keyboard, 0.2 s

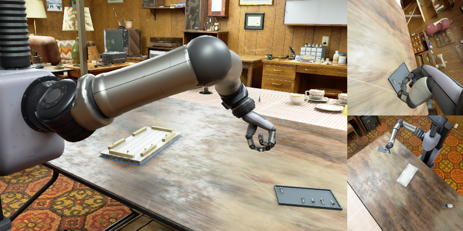R 239 339 834, -3 98 -21, 99 1 -11, 0, tips 14 33 90, 16 45 91, 6 37 59, -8 34 52. Base. Camera 438, 0 27 96, 100 -1 0

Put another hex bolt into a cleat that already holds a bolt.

> a36 f1 w16 k4 q6
